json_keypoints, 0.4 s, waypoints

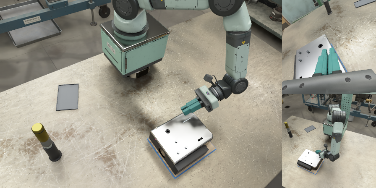R 421 -36 128, -19 -89 -43, -93 30 -21, 6. Camera 662 -489 829, -46 40 -80, 57 82 8
{"arm": {"points": [443.3, 70.0, 179.4, 433.1, -40.1, 130.9, 408.9, -32.4, 125.5]}}

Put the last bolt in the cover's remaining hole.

{"arm": {"points": [448.0, 133.3, 150.1, 452.7, 15.4, 126.2, 432.7, 16.3, 126.0]}}
